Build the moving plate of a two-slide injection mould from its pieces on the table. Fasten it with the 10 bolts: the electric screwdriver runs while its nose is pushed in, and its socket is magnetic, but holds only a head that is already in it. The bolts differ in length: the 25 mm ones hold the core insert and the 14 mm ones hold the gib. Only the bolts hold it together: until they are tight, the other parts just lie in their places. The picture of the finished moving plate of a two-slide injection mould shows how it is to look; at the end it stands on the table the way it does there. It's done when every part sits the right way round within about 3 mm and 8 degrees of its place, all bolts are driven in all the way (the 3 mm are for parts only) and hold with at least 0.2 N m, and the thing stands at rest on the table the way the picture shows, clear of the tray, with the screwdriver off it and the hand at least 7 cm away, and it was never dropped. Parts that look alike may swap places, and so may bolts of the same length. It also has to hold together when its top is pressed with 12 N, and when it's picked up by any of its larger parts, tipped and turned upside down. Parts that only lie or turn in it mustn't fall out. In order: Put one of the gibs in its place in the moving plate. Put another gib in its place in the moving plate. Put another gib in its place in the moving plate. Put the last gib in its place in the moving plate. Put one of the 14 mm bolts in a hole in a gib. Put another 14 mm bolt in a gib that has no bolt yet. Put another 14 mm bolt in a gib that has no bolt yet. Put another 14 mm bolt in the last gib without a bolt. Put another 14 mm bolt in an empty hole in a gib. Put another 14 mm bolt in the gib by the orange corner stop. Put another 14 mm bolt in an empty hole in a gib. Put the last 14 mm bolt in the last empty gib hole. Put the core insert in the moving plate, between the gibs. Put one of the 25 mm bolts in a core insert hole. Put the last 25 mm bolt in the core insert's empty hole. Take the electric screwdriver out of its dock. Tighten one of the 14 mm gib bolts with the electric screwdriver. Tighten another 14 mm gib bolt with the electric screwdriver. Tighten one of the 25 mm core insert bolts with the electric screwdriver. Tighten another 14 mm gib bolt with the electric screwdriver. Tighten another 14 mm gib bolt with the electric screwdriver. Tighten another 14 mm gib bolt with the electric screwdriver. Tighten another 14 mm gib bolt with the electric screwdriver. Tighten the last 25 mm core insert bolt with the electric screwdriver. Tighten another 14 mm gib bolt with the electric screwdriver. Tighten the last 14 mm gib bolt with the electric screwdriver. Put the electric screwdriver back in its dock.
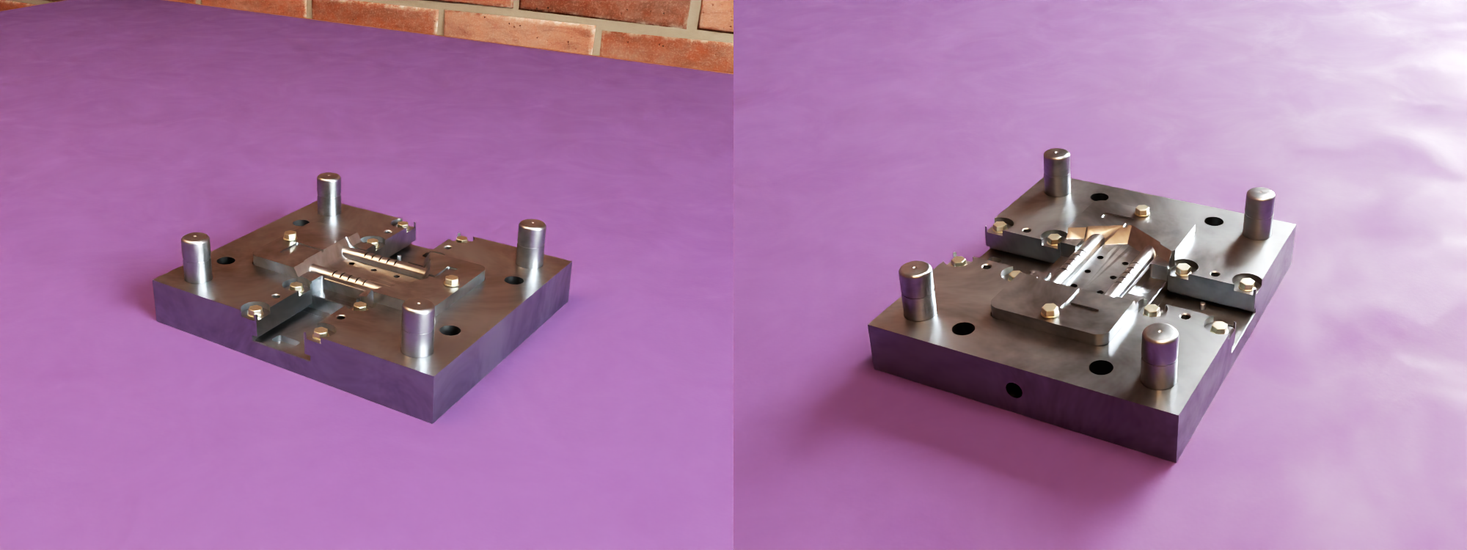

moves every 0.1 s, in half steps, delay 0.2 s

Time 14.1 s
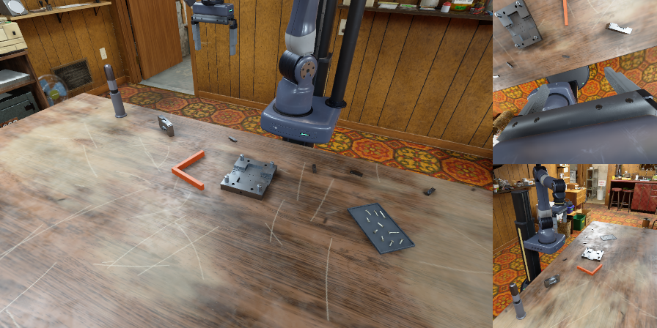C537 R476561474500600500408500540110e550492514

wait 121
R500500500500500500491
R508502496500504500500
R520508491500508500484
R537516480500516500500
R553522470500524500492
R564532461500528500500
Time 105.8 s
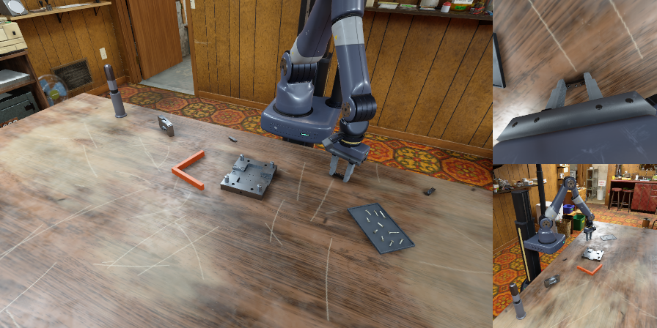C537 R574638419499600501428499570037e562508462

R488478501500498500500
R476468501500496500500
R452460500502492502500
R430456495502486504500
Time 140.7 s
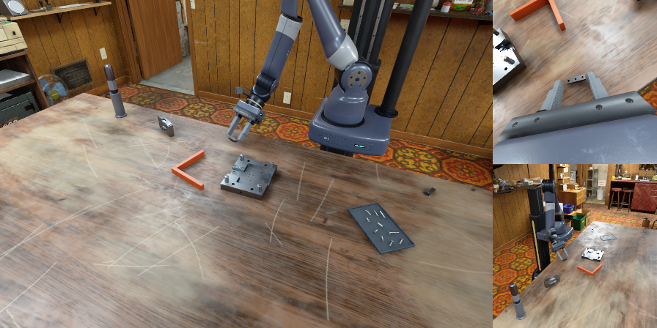C537 R490636471449571451431501573049e538512499

hold
hold
R500498500500500502460
R500498500500500502460
R502500500500500500460
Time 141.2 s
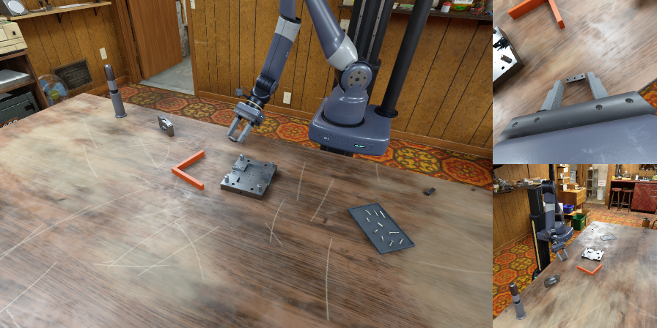C537 R490637471449571451431500573049e536513499

R502500500500500500462
hold
hold
hold
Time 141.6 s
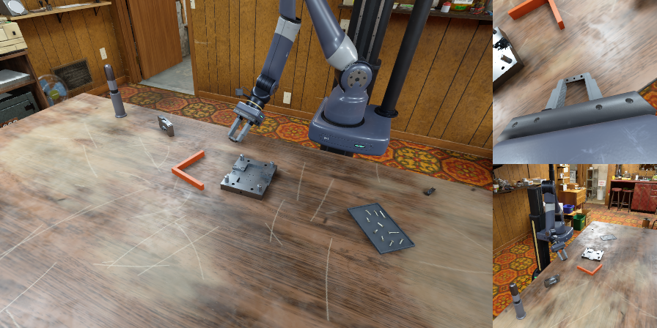C537 R490637471448570451431500573037e536513499

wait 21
R500494498
R500488498
R500478500500502498500
R500474500500504494500
R500474500500506490500
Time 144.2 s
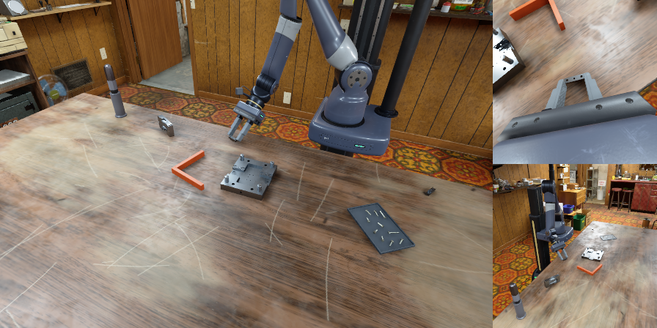C537 R490636471448571451431500573037e537512498

R498478498499510488500
R498484496499512484500
R500492496499512480500
R498494498499514480500
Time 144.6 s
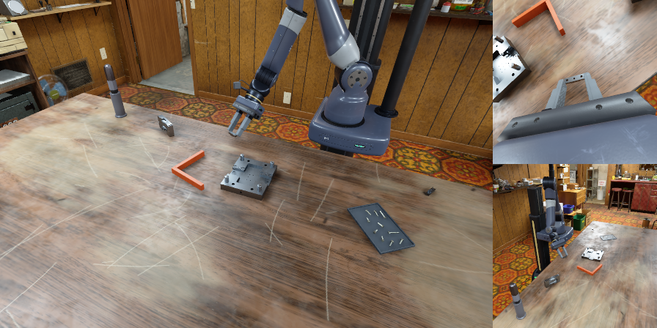C537 R490631471451574454435505576037e544507497

R498496496501514482500
R500496494501512484500
R500496494499512482500
R500496496497512482500
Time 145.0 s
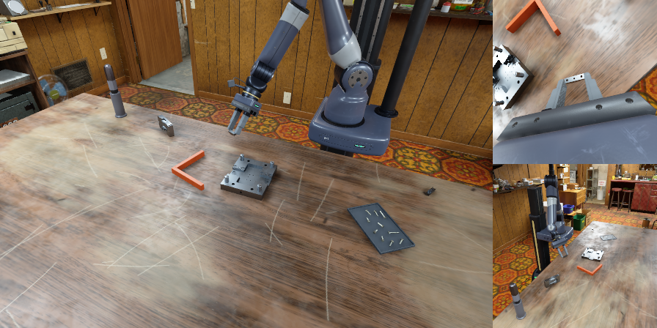C537 R489629470458580458444513582037e547505495

R500496496499512482500
R500498498499514482500
R498498498499514482500
R500498496499514480500
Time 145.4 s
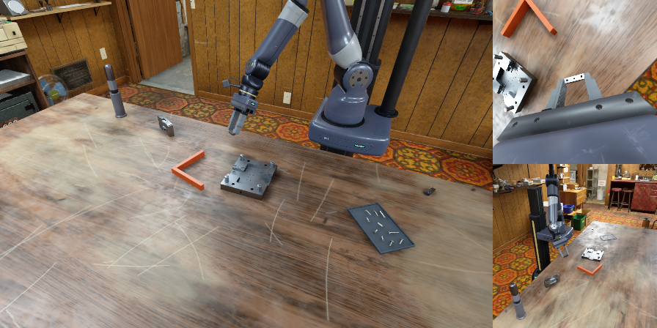C537 R489629469465586461454520586037e549504493

R500496494499514480500
R498496494497516478500
R498498496497518474500
R498498496499520472500
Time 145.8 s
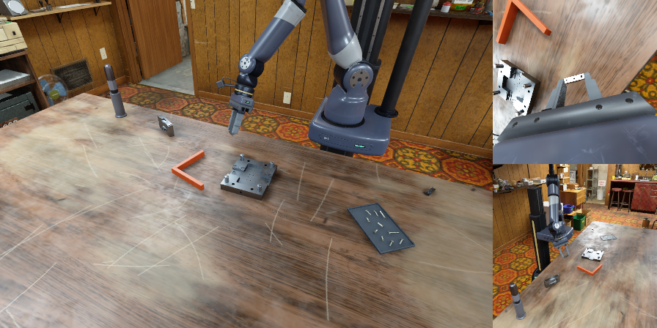C537 R489628468474590464467526591037e549504492

R498498494499522472500
R500498494499522470500
R500498494499520470500
R500498494499520470500
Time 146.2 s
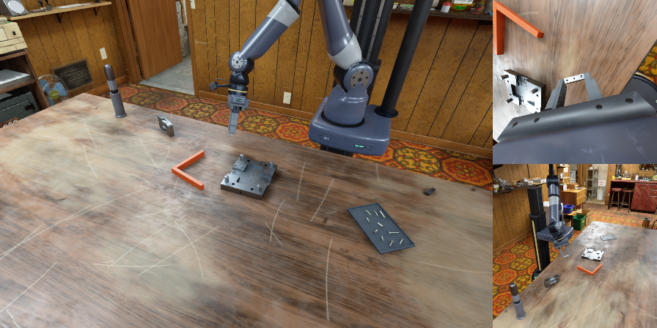C537 R488628467487593466486532594037e546506491

R500500494499522470500
R498500494499522470500
R498500494499520470500
R498502494499520470500
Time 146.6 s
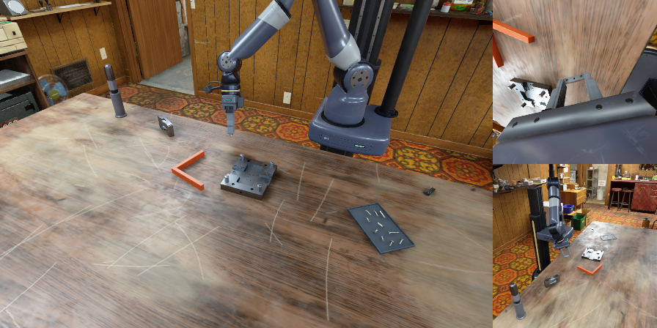C537 R488628466504594467509533594037e541509490

R498502494499520472500
R500502494499520472500
R500502494499522470500
R498502496497522470500
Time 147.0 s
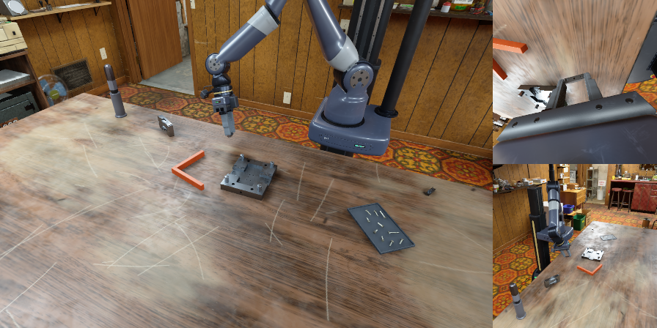C537 R487628465520591465531529591037e535514490

R498504496497520470500
R500504494499520472500
R500504494499520472500
R500504494499522470500
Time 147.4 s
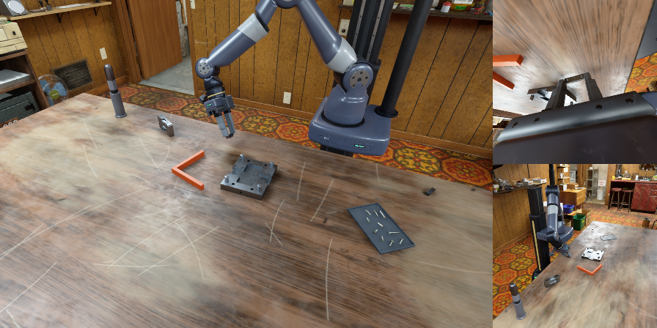C537 R487629464534585459551520584037e528521491

R498508494499520470500
R500510494499518476500
R500514496499514480500
R500516498499510486500
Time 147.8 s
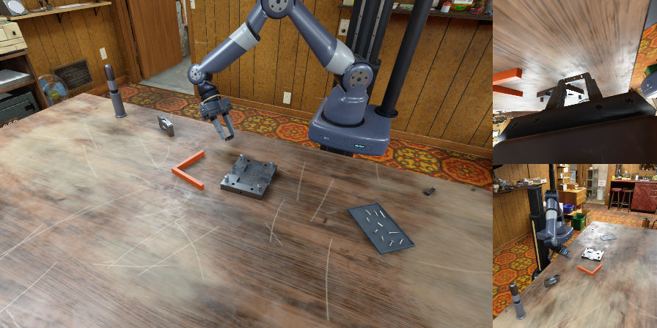C537 R486630462545576453566507575037e522528492

R500518500500506492500
R500512500
R502508500
hold
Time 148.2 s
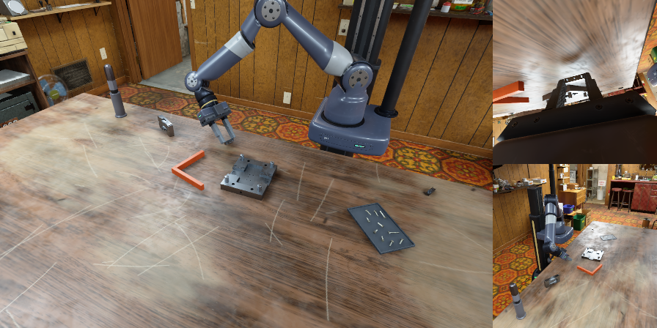C537 R486634462549571449572500569037e518533493

hold
hold
hold
hold
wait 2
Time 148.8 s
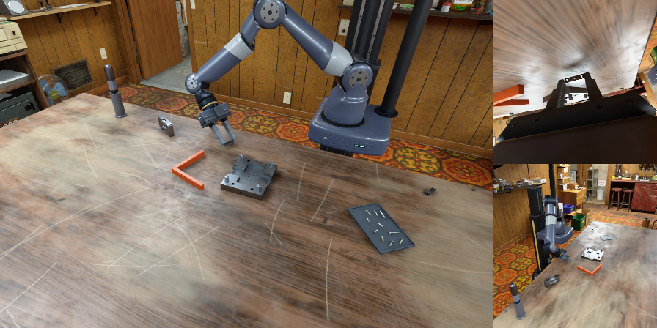C537 R486635462549571449572500569037e517534493

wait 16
R500504500
R500508498
R502508498498502502500
R502506498
R502504500500500502500
hold
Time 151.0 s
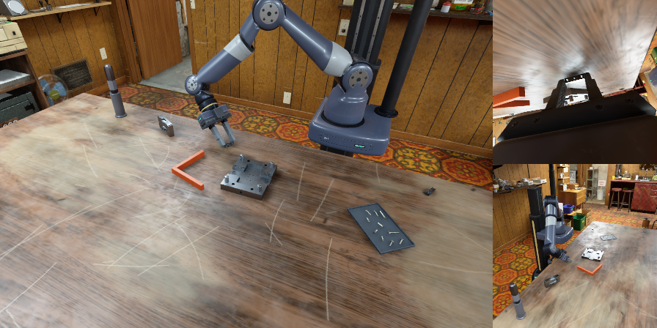C537 R486637461548571448573500569037e517535493

R500500500
hold
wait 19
R500500500500500502515
R500500500500500502513
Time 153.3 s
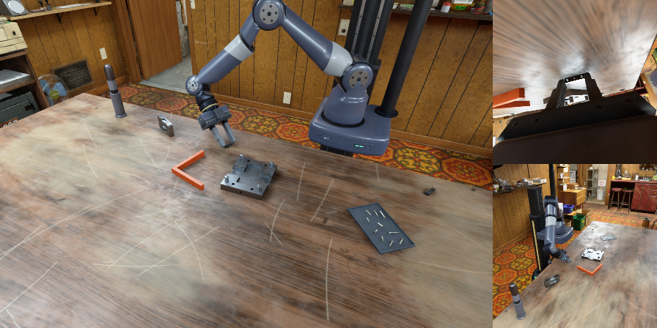C537 R486637461548571448573501569037e517535493

R502500500500500500500
hold
hold
hold
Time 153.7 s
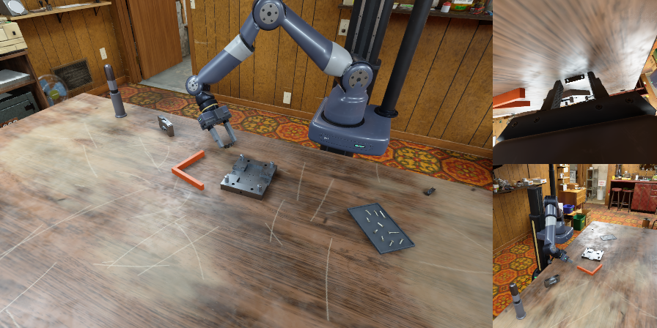C537 R486637461548571448573501569050e517535493

hold
R502498500
R502496500502500504500
R502494500508500508500
R502494500513500511500
R502494500519500517500
R500494500523500521500
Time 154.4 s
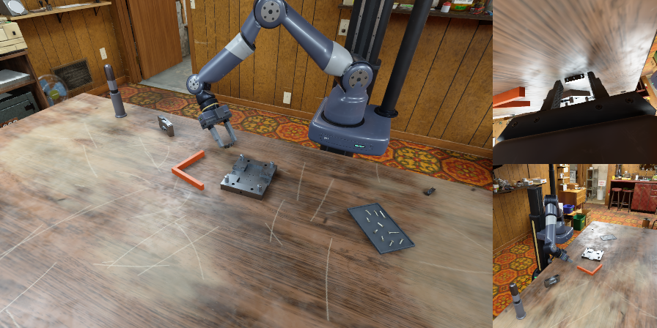C537 R486637461546574450573501569050e518533493

R500496500525500523500
R502498500527500525500
R502498500527500525500
R502498500527500525500
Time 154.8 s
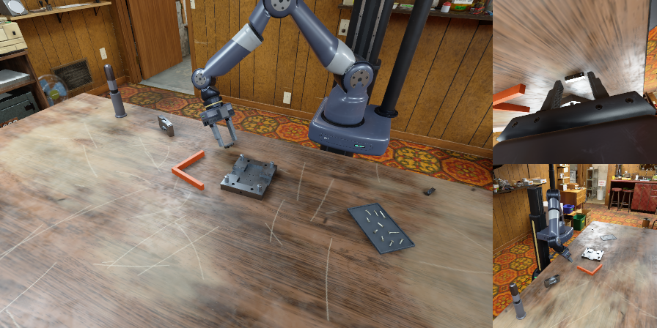C537 R486636461534586463573501569050e525525489

R502498500529500525500
R502498500527500525500
R502498500527500525500
R502500500527500525500
